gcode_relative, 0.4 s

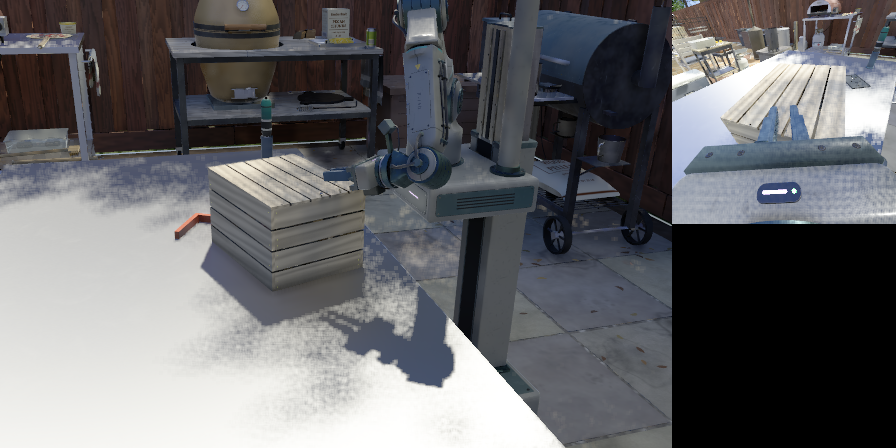R 435 288 234, 61 -76 -24, -78 -62 -1, 16. Base. Camera 855 1555 662, -30 -88 -37, -95 31 2

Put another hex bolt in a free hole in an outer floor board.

G91 G1 X-5.3 Y-88.7 Z1.7 A8.6 B5.3 C-19.5 S13.3
